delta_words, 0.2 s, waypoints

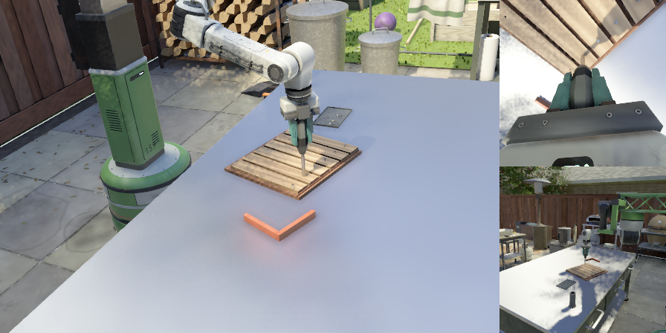R 73 658 1272, 0 100 0, 98 0 20, 31. Base. Camera 1559, -5 50 87, 99 10 0

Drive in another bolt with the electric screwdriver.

R up 6 tipaway 0 close 30
